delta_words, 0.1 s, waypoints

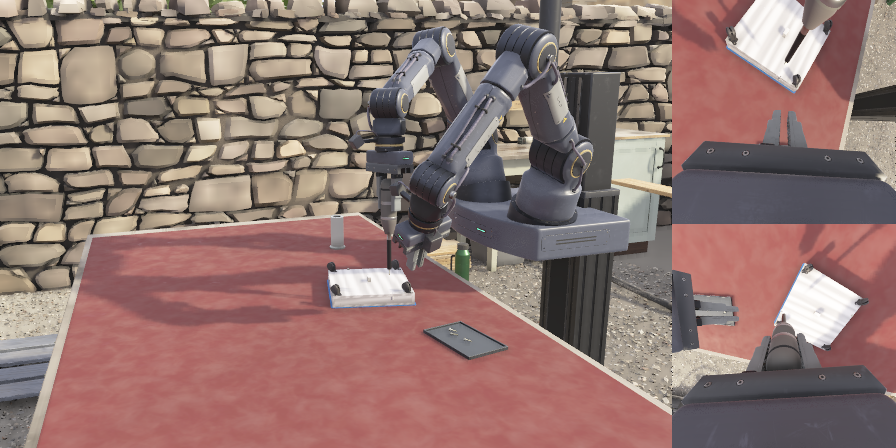R 115 297 1402, 0 100 -6, -58 5 81, 36. L 161 398 1289, -8 84 53, 85 -22 48, 9. Base. Camera 531, 0 24 97, 100 2 0

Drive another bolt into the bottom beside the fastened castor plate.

R right 5 down 20 near 15 ccw 1 close 36 L right 30 down 10 near 40 tipnear 11 ccw 10 tipright 6 open 1 B500500500
